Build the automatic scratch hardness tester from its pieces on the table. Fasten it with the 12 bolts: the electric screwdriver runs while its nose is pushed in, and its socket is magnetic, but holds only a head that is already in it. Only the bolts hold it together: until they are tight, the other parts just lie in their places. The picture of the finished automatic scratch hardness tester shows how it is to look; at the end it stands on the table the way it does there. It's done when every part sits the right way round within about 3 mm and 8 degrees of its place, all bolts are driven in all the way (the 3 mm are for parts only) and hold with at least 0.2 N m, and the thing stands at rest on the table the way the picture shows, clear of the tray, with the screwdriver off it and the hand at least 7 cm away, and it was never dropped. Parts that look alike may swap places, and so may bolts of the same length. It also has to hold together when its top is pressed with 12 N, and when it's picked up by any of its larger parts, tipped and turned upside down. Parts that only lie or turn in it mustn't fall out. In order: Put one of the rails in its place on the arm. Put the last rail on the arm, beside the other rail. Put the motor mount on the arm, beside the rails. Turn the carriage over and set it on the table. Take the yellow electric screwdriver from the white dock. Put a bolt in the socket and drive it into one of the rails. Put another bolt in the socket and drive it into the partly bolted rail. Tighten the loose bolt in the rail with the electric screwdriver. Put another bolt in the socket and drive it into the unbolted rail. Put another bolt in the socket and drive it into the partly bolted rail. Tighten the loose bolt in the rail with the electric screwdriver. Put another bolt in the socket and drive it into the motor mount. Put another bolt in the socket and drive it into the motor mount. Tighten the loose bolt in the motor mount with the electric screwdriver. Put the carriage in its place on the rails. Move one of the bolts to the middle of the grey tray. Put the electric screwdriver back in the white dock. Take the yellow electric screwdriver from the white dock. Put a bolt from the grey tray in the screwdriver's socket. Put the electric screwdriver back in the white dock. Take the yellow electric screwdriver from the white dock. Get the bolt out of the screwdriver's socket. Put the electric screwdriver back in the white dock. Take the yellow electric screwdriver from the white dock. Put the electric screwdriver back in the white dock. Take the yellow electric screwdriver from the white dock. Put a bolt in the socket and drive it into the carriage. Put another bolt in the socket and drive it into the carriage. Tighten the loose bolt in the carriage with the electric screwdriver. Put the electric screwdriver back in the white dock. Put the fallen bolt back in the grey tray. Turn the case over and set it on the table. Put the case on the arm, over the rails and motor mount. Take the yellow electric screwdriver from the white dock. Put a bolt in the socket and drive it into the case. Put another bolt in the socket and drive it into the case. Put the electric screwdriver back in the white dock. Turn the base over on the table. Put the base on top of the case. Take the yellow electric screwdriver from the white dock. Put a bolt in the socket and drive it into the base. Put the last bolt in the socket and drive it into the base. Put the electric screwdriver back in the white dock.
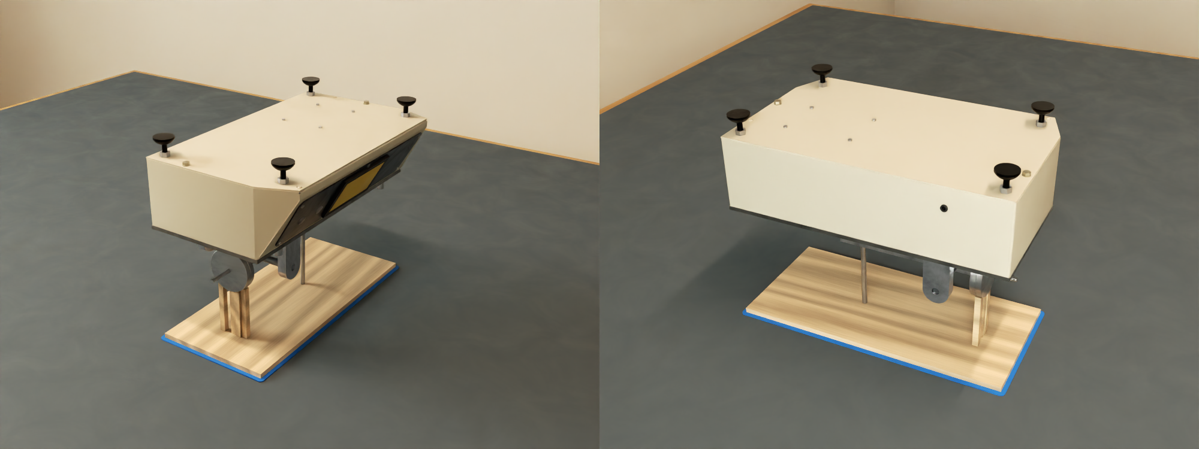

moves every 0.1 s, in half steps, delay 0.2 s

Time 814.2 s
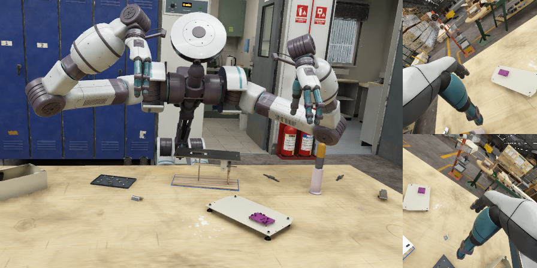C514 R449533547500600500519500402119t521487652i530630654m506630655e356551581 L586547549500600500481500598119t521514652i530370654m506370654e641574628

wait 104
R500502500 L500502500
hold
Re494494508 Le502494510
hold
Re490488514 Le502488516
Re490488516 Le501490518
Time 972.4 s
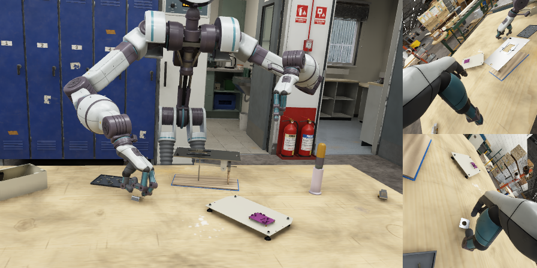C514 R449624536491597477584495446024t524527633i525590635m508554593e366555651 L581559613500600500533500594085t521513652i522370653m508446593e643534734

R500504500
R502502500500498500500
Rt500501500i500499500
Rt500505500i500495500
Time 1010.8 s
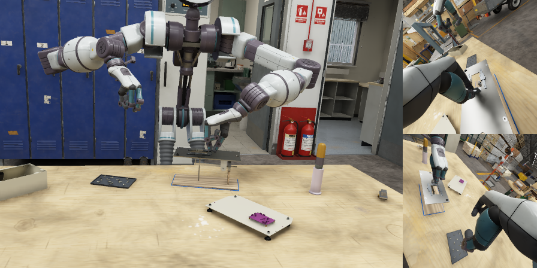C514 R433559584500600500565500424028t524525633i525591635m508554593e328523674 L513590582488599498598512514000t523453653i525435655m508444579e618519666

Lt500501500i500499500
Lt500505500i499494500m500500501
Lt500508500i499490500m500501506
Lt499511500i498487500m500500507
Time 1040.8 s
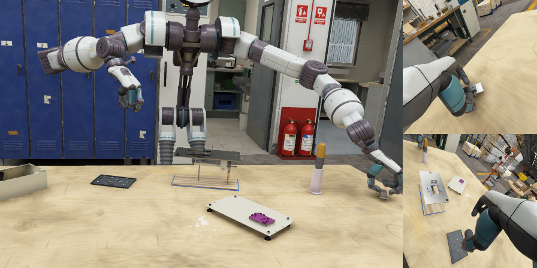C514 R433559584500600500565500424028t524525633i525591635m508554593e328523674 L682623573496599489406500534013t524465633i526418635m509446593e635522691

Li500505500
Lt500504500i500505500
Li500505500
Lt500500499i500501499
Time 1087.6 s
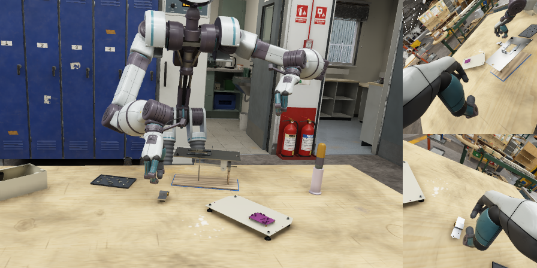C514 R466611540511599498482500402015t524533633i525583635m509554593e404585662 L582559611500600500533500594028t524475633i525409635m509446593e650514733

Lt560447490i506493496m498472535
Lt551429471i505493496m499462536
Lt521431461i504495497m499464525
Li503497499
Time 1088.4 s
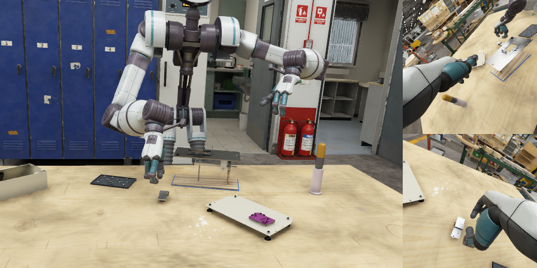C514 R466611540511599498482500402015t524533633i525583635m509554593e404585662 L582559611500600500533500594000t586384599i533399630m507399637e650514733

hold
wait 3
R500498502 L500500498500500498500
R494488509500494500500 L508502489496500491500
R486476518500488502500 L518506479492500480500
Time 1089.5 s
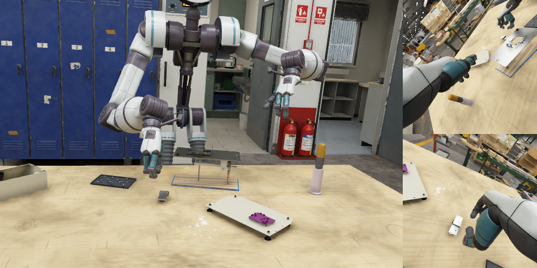C514 R463606544510599498491499400015t524533633i525583635m509554593e398584664 L586560606513599494533501594000t583382598i533400630m507395638e649516730

R447424561504462503500 L558526432469504437500
R449424563504462503500 L560526432469504437500
R451424564502462502500e410454513 L559534436469504437500
R455424565501462504500 L557538438469504439500
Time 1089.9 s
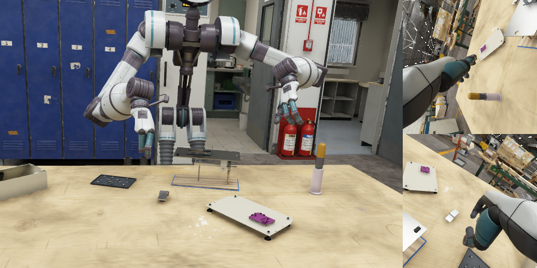C514 R453591557506600499516498401016t524533633i525583635m509554593e380578668 L599564591552582476537504593000t583382598i533400630m507395638e645523723

R455420563501462504500 L548550444474504446500
R453420562502462502500 L535562454480504457500e474552487
R452426560502464502500 L521580474487504473500
R453434554502468502500 L510586492492504486500
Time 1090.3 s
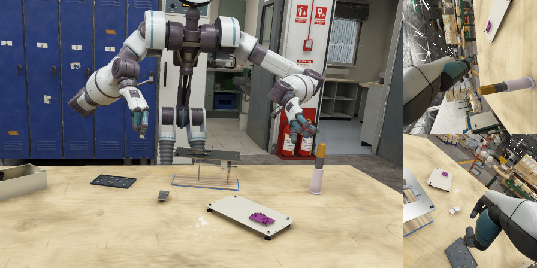C514 R444575570503600499543498410016t524533633i525583635m509554593e361568671 L612570578578548461541507591000t583382598i533400630m507395638e640534719

R465448542502474502500 L504572501497502493500
R478466528502482500500 L502550502
R491484515 L500526500
hold
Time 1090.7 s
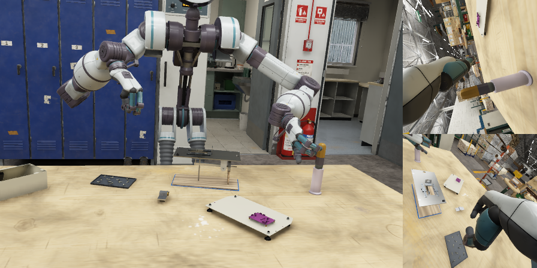C514 R434561582500600499562499422016t524533633i525583635m509554593e348558675 L616586574583536457543507590000t583382598i533400630m507395638e636543719

R500502500502500500500
hold
R500500500
hold
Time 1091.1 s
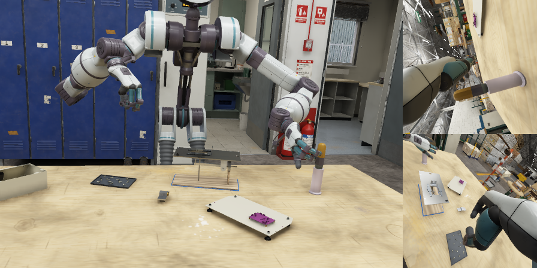C514 R433559583500600500565499424016t524533633i525583635m509554593e346557676 L616589574583535457543507590000t583382598i533400630m507395638e635545719

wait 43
L504500501
L510502500e504492501
L520504500
L533508500
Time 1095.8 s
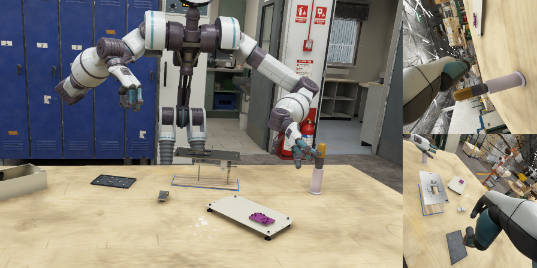C514 R433559583500600500565500424016t524533633i525583635m509554593e346557676 L616589574583535457543507590000t583382598i533400630m507395638e635545719

L540512502
L543510500
L541506500498500500500
L533504500
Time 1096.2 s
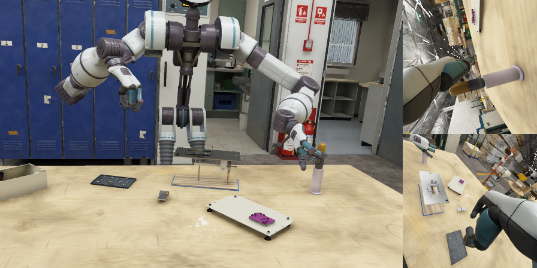C514 R433559583500600500565500424016t524533633i525583635m509554593e346557676 L622591574583535457543507590000t583382598i533400630m507395638e637543721

L527504499
L518500500
L514500501
L510500500
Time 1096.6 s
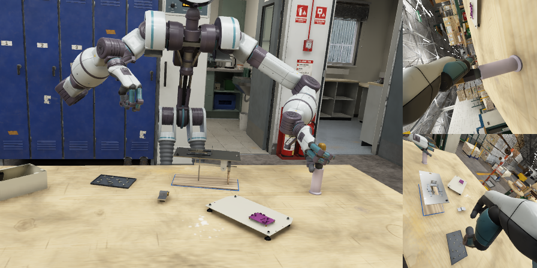C514 R433559583500600500565500424016t524533633i525583635m509554593e346557676 L629592574583535457543507590000t583382598i533400630m507395638e638542723

L506500499
hold
Li500506497m500506497
Li499516492m500517491
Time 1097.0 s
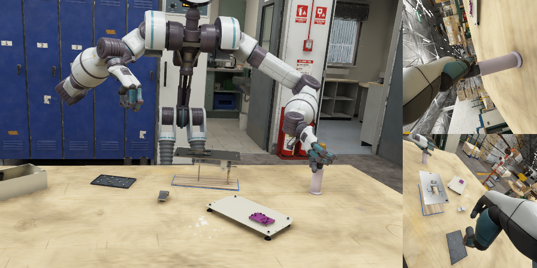C514 R433559583500600500565500424016t524533633i525583635m509554593e346557676 L631592574583535457543507590000t583382598i533400630m507395638e638541723

Li499516491m500517490
Li499515490m500516489
Li500512489m500514488
Li500511488m500513487
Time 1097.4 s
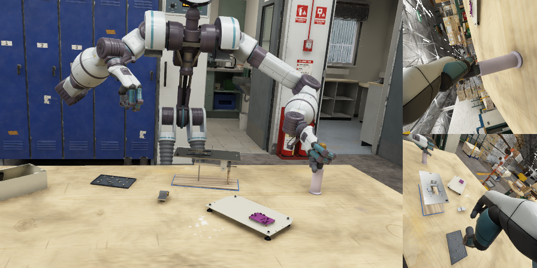C514 R433559583500600500565500424016t524533633i525583635m509554593e347557676 L631592574583535457543507590000t584382598i533413623m507410630e638541723

Li500509488m500511487
Li500498503m500508486
Lm501508486
Lm500509486
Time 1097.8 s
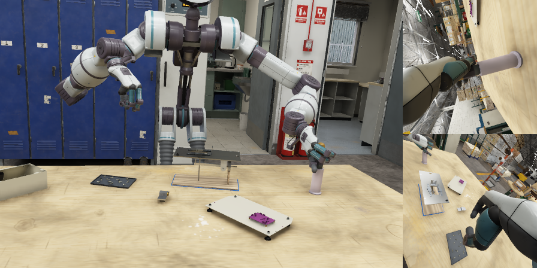C514 R433559583500600500565500424016t524533633i525583635m509554593e347557676 L631592574583535457543507590000t584382598i532426610m507426614e638541723

Lm500509485
Li500501498m500505491
Li500502498m500499500
Li500503497m500500499
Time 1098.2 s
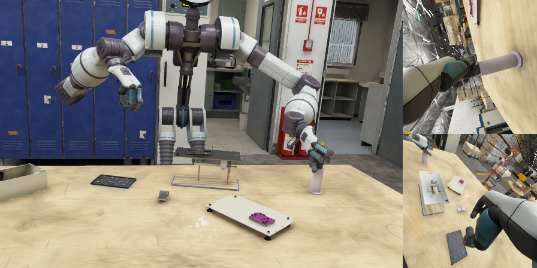C514 R433559583500600500565500424016t524533633i525583635m509554593e346557676 L631592574583535457543507590000t584382598i532422616m507436597e638541723

L502500502i500503497
Li500504496m500500498
Li500504495m500500497
L500500500m500500497
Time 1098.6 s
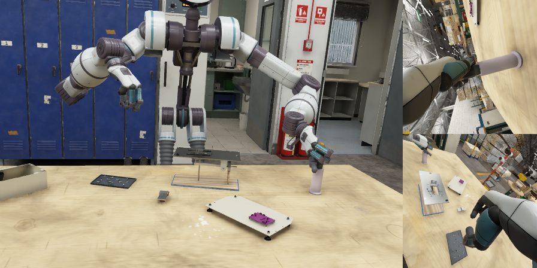C514 R433559583500600500565500424016t524533633i525583635m509554593e346557676 L631592574583535457543507590000t584382598i532425613m507438595e638541723

L500502500500502500500i500503496m500501496e503492496
L500502498502502500500
L503502496502500502500i499503497m500501496
L503502494502500502500i499503497
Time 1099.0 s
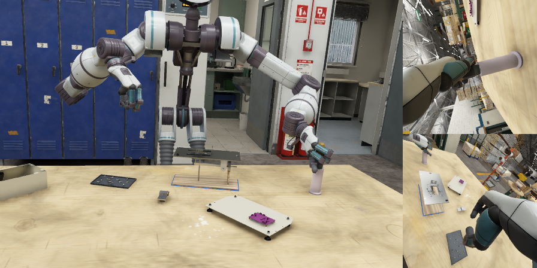C514 R433559583500600500565500424016t524533633i525583635m509554593e347557676 L631592574583535457543507590000t584382598i533428610m507438594e638541723

L503502494m500501496
L503502493502500500500i500503496
L503502493
L504502491502500500500i501503496m500500496
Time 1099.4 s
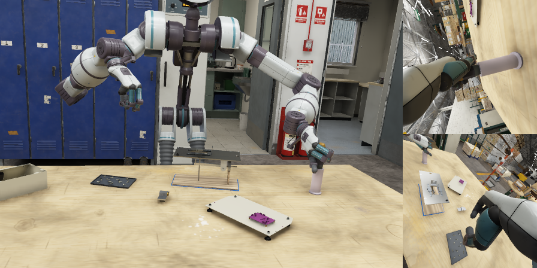C514 R433559584500600500565500424016t524533633i525583635m509554593e347557676 L632592573583537458543507590000t584382598i531430609m507440592e638540722

L502504490502498502500m500500496
L504504491i500502496m500500496
L504504491500498500500i500502496m500500496
Li500502496m500500496
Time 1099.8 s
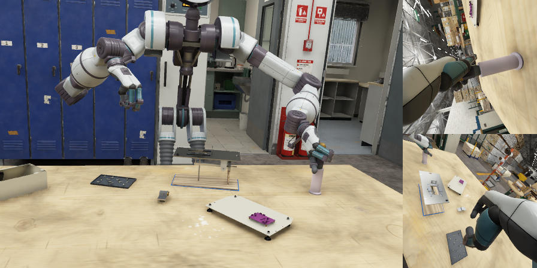C514 R433559584500600500565500424016t524533633i525583635m509554593e347557676 L632593572582539458544506590000t585382598i532433608m507442590e638539721

Li500502496m500500496
Li500502496m500500496
Li500502496m500500496
Li500502496m500500496
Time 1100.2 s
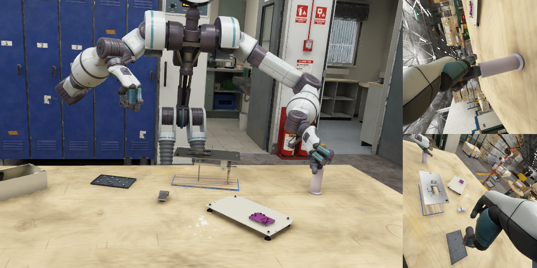C514 R433559584500600500565500424016t524533633i525583635m509554593e347557676 L632593571581540458544506590000t585382597i532435606m507444588e638539720

Li500502496m500500496
Li500502496
Li500502496m500500496
Li500502496
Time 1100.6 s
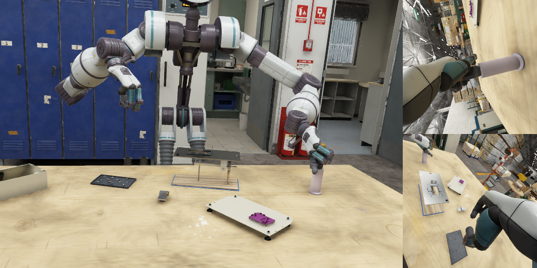C514 R433559584500600500565500424016t524533633i525583635m509554593e347557676 L632593571581540458543506590000t585382597i532437605m507445586e638540720

Li500502496m500500496
Li500502496m500500496
Li500502496
Li500502496m500499496
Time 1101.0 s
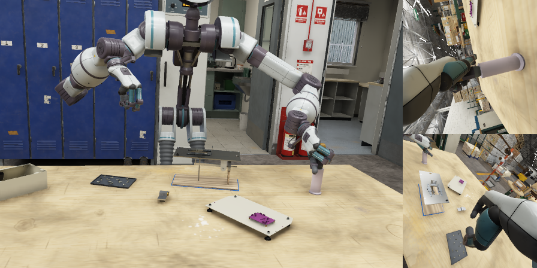C514 R433559583500600500565500424016t524533633i525583635m509554593e347557676 L632593571582540458543506590000t584382597i531439604m507447585e638540720

Li500502496m500499496
Li500502495
Lm500499496
L502498498m500499496
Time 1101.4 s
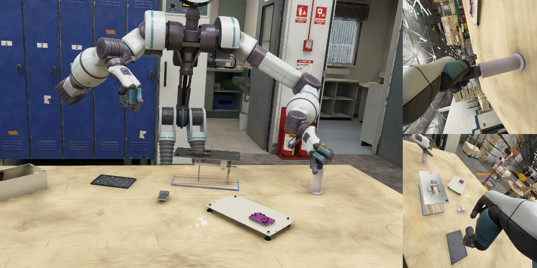C514 R433559583500600500565500424016t524533633i525583635m509554593e347557676 L632593571582540458543506590000t584382597i531441603m507448584e638540720

L502492498i500502495m500499496
L504478501m500499496
L502462502m500499496
L500444502i500502495m500499496
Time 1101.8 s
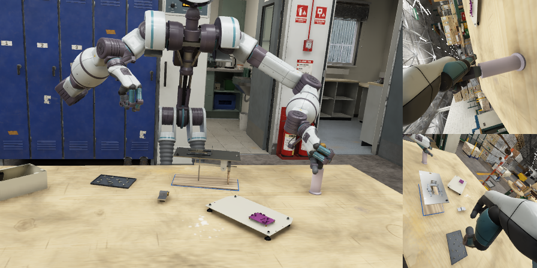C514 R433559583500600500565500424016t524533633i525583635m509554593e347557676 L632592571582539459543506590000t584382597i531442602m507449582e638540720

L498430500m500499496
L500420500m500499496
L500420500502500502500i500501495m500499495e518458500
L500420500i500501495
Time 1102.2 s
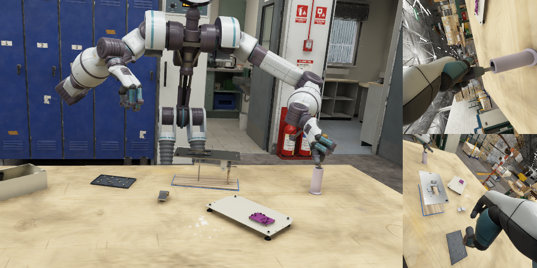C514 R433559583500600500565500424016t524533633i525583635m509554593e347557676 L632582571582539458543506590000t584382598i531444601m507450581e640535721

L498424498
L498440500i500501495m500499495
L498456498
L498476500i500501495
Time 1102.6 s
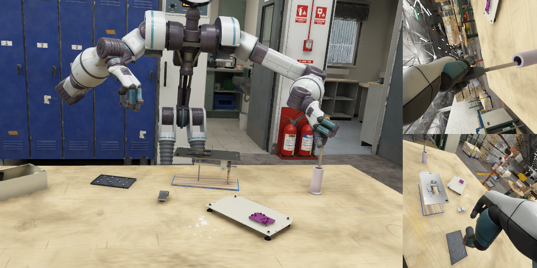C514 R433559583500600500565500424016t524533633i525583635m509554593e347557676 L632565571582539458543505590000t584382598i531445601m507450580e644528721

hold
Li500501495
Lm500498495
hold
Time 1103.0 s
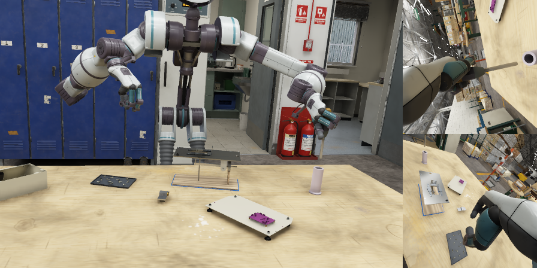C514 R433559583500600500565500424016t524533633i525583635m509554593e347557676 L632559571582539459543505590000t584382598i531446600m508451579e644526721

Li500501495
Lm500498495
hold
Li500501495
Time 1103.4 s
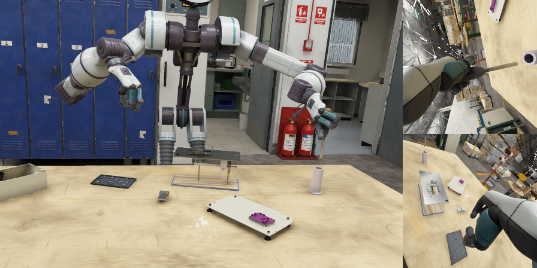C514 R433559583500600500565500424016t524533633i525583635m509554593e347557676 L632559571582539459543506590000t584382598i531446600m508451579e644526721

hold
hold
Li500501494m499498495
hold
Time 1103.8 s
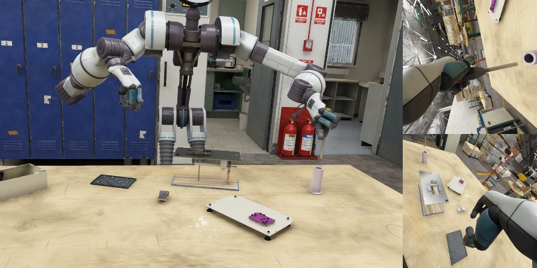C514 R433559583500600500565500424016t524533633i525583635m509554593e347557676 L632559571582539459543506590000t584382598i531447600m508452578e644526721

hold
Lm500498495
hold
hold
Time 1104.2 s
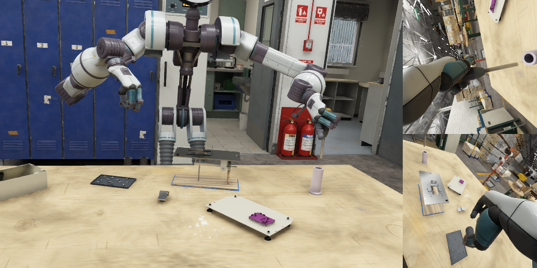C514 R433559583500600500565500424016t524533633i525583635m509554593e347557676 L632559571582539459543505590000t584382598i531448599m507452577e644526721

hold
Lm500498495
hold
hold
Li501501494
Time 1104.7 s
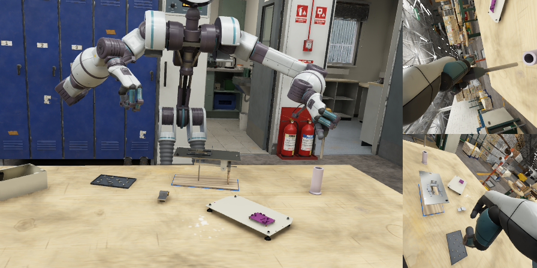C514 R433559583500600500565500424016t524533633i525583635m509554593e347557676 L632559571582539459543506590000t584382598i531448599m507452577e644526721

hold
hold
hold
hold
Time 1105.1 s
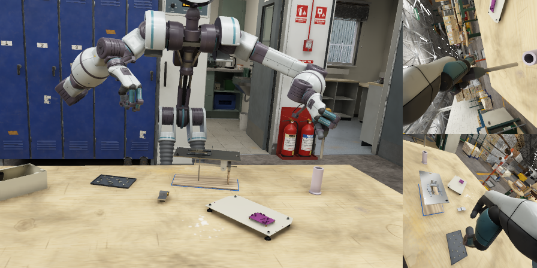C514 R433559583500600500565500424016t524533633i525583635m509554593e347557676 L632559571582539459543506590000t584382598i531449599m508453577e644526721

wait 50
Rt500501500i500499500 L498498500
R498502500t500505500i501495500 L488496498
R498504500500502500500 L474494497500502502500
R496510497i501495500 L448490494
